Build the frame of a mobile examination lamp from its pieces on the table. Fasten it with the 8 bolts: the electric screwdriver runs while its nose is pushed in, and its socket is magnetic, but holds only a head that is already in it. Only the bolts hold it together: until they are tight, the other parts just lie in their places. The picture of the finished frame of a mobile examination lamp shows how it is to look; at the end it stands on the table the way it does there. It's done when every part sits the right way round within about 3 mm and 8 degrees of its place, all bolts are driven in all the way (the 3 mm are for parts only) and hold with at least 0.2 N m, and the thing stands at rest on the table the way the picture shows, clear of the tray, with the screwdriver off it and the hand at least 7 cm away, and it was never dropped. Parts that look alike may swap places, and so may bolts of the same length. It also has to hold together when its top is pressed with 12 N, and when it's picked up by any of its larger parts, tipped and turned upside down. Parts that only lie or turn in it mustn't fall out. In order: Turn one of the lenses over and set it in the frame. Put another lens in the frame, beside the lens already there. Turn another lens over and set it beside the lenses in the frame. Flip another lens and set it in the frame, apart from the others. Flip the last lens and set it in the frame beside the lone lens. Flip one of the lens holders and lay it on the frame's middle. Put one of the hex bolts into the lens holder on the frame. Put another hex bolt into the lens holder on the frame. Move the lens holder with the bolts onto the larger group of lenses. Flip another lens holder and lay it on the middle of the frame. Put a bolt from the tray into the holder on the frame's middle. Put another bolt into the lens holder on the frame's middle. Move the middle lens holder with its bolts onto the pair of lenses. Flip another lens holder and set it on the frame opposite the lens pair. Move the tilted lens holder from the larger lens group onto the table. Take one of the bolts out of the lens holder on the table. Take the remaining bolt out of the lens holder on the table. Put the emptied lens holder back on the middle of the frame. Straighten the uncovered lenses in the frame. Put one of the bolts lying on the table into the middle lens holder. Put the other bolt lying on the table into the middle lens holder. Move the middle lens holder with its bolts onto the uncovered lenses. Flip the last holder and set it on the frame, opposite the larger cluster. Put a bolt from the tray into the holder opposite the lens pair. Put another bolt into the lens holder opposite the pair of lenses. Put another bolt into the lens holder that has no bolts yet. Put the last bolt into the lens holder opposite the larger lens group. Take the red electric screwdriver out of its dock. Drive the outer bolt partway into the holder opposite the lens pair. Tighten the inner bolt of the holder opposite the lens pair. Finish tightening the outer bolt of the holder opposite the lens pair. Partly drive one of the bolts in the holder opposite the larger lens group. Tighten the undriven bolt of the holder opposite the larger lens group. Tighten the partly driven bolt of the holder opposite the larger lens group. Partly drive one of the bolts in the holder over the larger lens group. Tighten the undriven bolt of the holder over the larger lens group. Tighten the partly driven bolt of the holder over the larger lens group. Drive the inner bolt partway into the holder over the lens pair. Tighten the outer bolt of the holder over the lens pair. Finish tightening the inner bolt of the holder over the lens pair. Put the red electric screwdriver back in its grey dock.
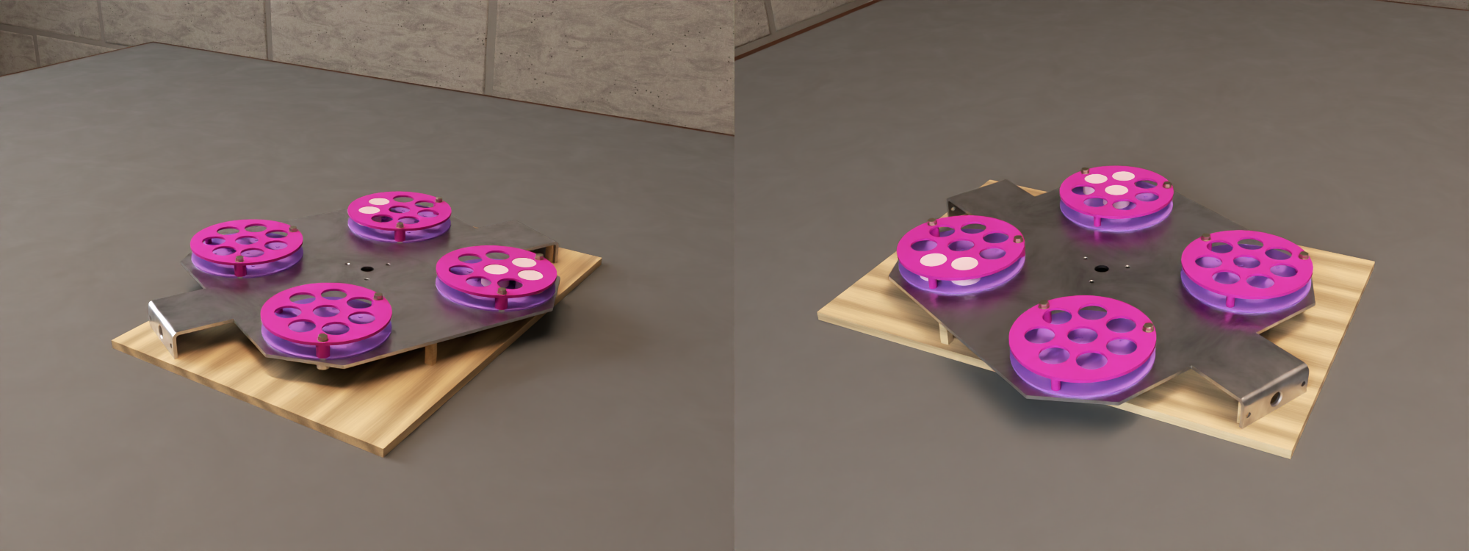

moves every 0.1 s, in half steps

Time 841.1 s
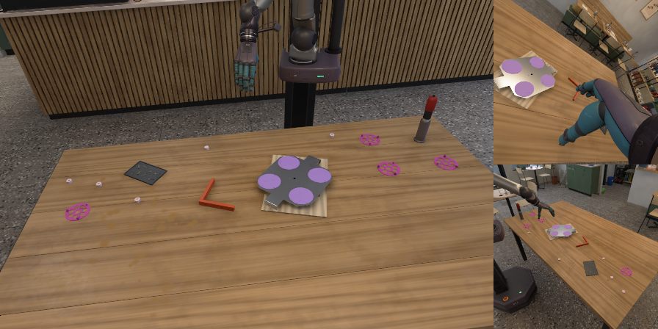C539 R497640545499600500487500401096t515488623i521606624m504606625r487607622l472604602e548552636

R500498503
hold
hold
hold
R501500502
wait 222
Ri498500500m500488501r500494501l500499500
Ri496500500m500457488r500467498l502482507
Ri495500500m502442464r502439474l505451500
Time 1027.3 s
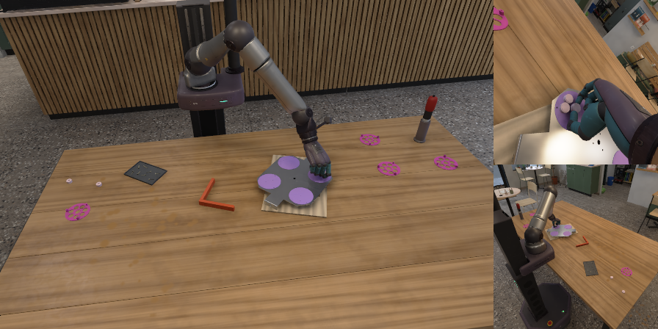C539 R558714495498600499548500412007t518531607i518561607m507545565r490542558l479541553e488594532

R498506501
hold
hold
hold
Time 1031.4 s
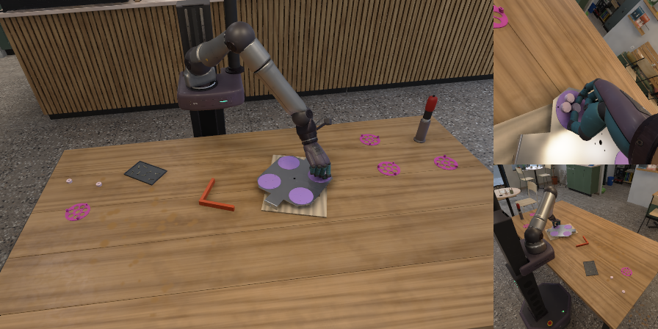C539 R558715495498600498548500412007t518531606i518561607m507545565r490542558l479541553e489595532

Rt500501500i500499500
Rt500499500i500501500
Rt500496501i500503500
Rt500495501i500504500
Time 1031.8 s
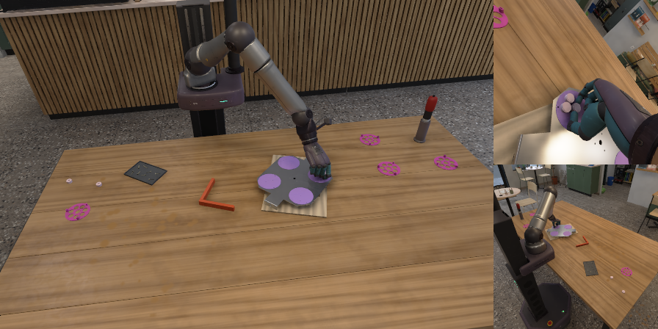C539 R558715495498600498548500412010t518529607i518563608m507545565r490542558l479541553e489595532

Rt499494501i499506500m500499504r500499502l500499502
Rt499497500i499504500m500499505r500497503l500499504
Rt500498499m500500506r500497504l500499504
Rm500500505l500499504
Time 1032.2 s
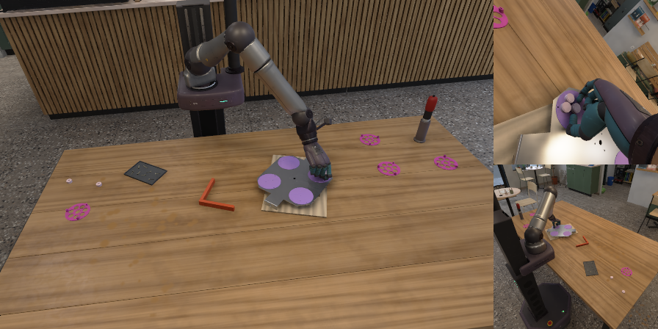C539 R558715495498600498548500412017t517525607i517568608m507544570r490539561l478540557e489595532

Rt500500499r500500502
Rt500501500r500500502
hold
Rm500500501r500501501
Rr500501501
hold
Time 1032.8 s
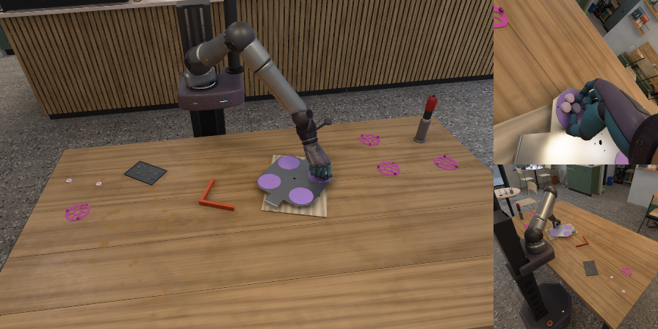C539 R558715495498600498548500412016t517525606i517568608m507544574r490540565l478539559e489595532

Rr500501501
hold
hold
hold
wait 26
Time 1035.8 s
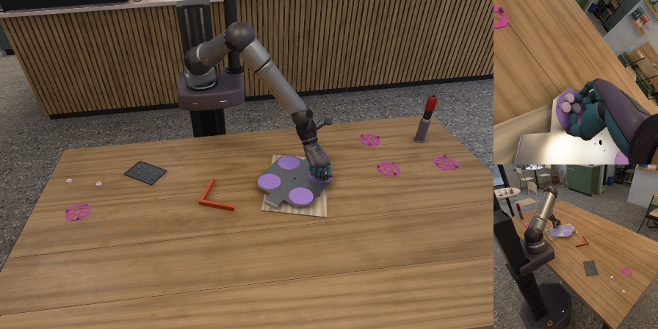C539 R558715495498600498548500412016t517525606i517568608m507544574r490540566l478539559e489595532

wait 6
Ri500501500
hold
hold
hold
hold
Ri500499500
hold
hold
hold
hold
hold
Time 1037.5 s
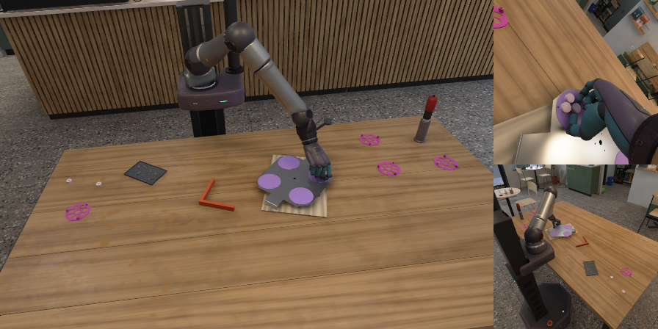C539 R558715495498600498548500412016t517525606i517568608m507544574r490540566l478539559e489595532

hold
hold
hold
hold
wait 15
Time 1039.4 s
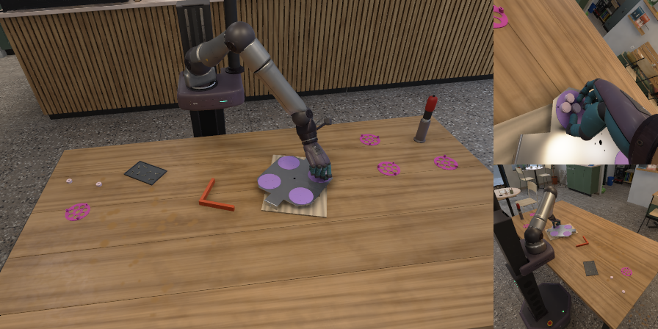C539 R558715495498600498548500412016t517525606i517568608m507544574r490540566l478539559e489595532

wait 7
R497496502
R497492502
R494486502
R490480500
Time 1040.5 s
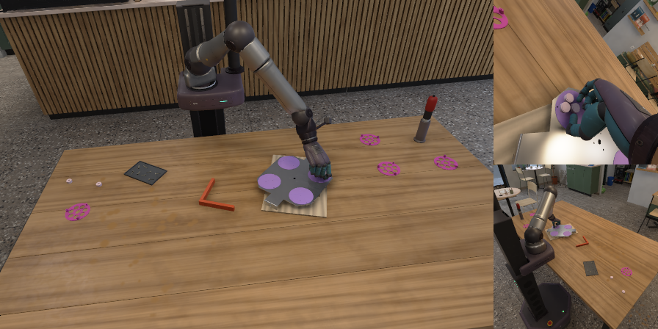C539 R558714495498600498548500412016t517525606i517568608m507544574r490540566l478539559e488594532

R476476500500502500500
R457474502501502502500
R431476500504504502500
R406482499507504503500
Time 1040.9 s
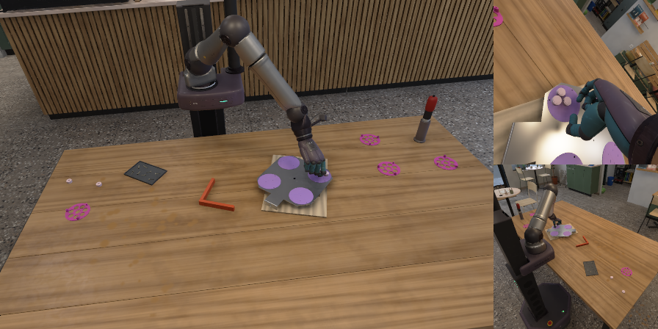C539 R551711495497600499547501412016t517525606i517568608m507544574r490540566l478539559e485590533

R384488500507506503500
R370494501508506504500i500501500
R362496501508506504500
R358498499510508503500
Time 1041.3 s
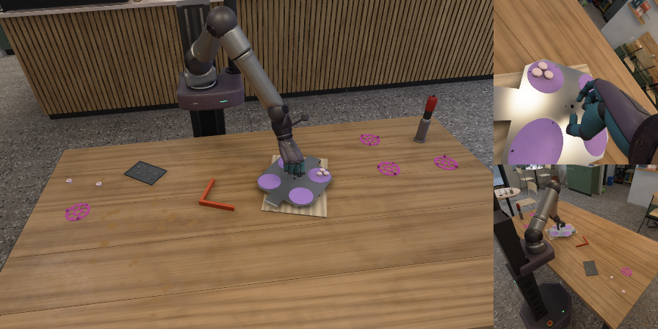C539 R534710495496600503544504410016t517525606i517569608m507544574r490540566l478539559e475583533

R358500499508508501500
R358500499508508501500
R358500502507506503500e409478490
R358500502506506501500t500499500
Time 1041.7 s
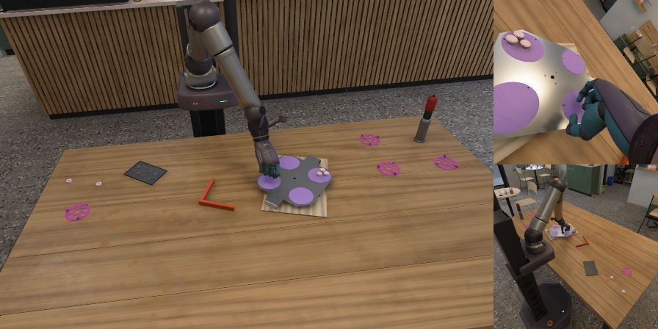C539 R510710495495600508540509409016t517525606i517569608m507544574r490540566l478539559e462578532

R358500504506506501500
R356498503504508499500
R358498502504508499500
R358500502504508499500
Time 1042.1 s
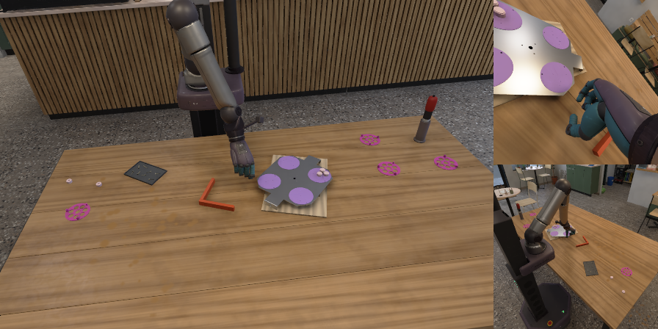C539 R487710496495599510537511408017t517525606i517569608m507544574r490540566l478539559e445576531

R358500502503506498500
R358498502503506498500e369500521
R355498501502506496500
R357498500502506496500
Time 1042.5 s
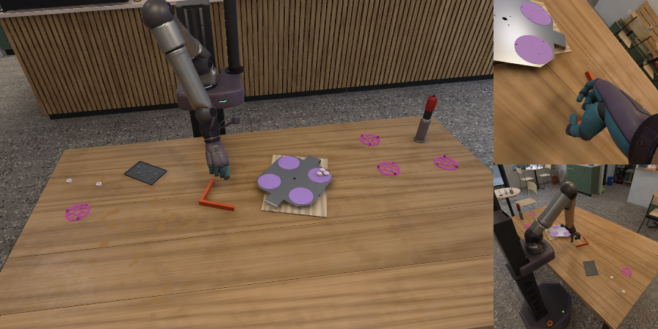C539 R465710496497599512534512407017t517525606i517569608m507544574r490540566l478539559e425575534

R357500500500506497500
R358500502500506497500
R358500502499506498500
R358498502499506498500
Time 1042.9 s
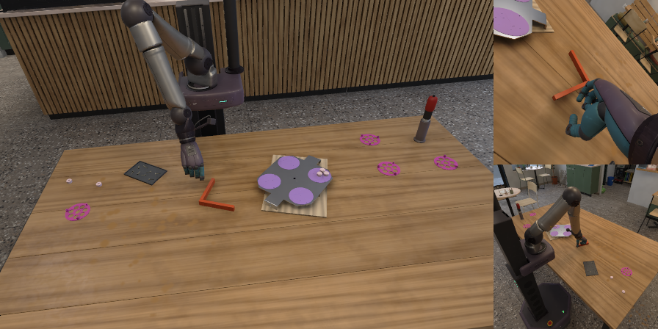C539 R443710496499599512531512406017t517525606i517569608m507544574r490540566l478539559e406576542

R358498502499506498500
R358498502498506497500
R358498502496506498500
R356498503496506498500
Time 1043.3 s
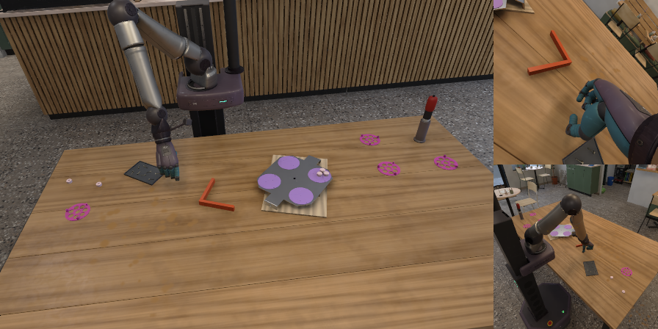C539 R424710496501599511528510405017t517525606i517569608m507544574r490540566l478539559e391579553

R356498503496506498500
R356498503494504499500
R356498503494504499500
R358498502496504501500
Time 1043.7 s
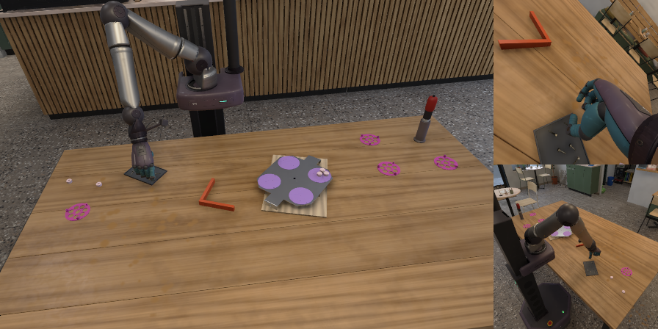C539 R401710496502600509526508404017t517525606i517569608m507544574r490540566l478539559e379583566

R358498502496504501500
R360498500494504502500e457534556
R360498500493504500500
R360500500493504500500
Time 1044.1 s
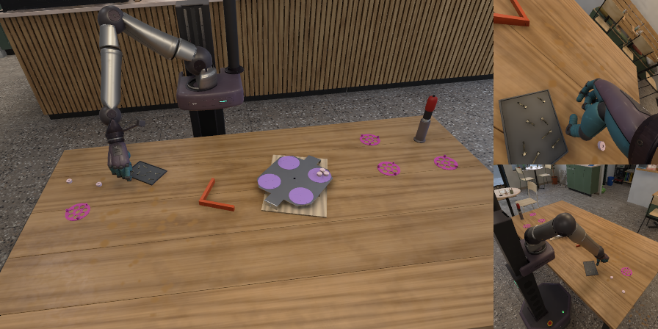C539 R376710496502600505524505403017t517525606i517569608m507544574r490540566l478539559e371589576

R361498499494502502500
R364498500492502503500
R376498499492502503500
R391498500
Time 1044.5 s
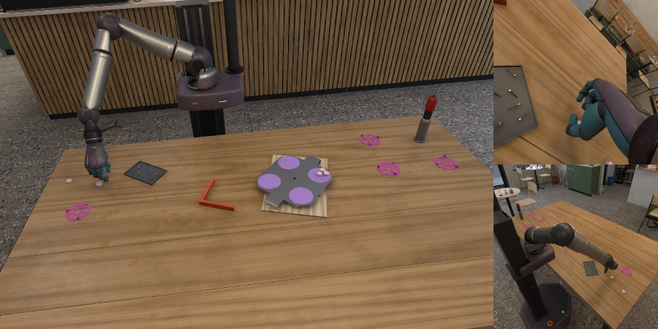C539 R357710496501600502523502403017t517525606i517569608m507544574r490540566l478539559e366596582

R415498502494502502500
R440498502
R464500504
hold
